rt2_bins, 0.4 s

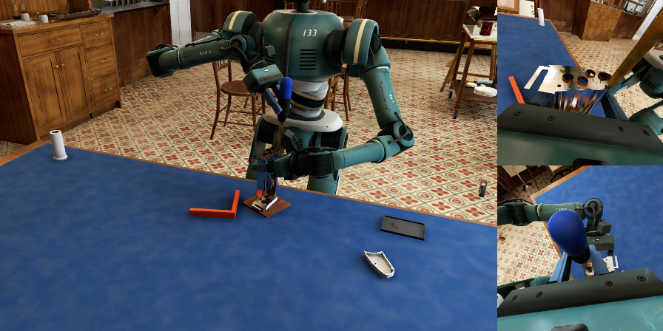R 382 76 306, 19 69 -70, 96 -26 1, 34. L 406 45 137, -38 -86 -34, -92 40 0, 75. Base. Camera 1423 457 670, -81 -37 -44, -42 91 1

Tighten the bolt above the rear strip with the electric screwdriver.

0 128 128 125 128 128 128 255 128 128 128 128 128 128 87 128 128 128
